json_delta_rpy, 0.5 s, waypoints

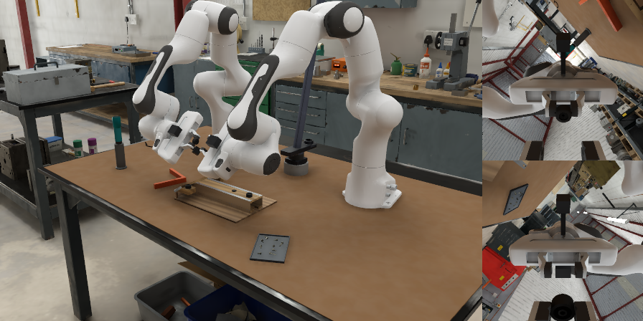R 481 -63 229, 0 100 0, -71 0 70, 21. L 481 8 230, 0 -100 0, 71 0 -71, 34. Camera 1456 1134 686, -67 -67 -33, -70 71 -1

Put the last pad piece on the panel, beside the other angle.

{"right": {"grip": 0.18}, "left": {"position": {"x": 1.5, "y": -46.0, "z": 0.3}}}
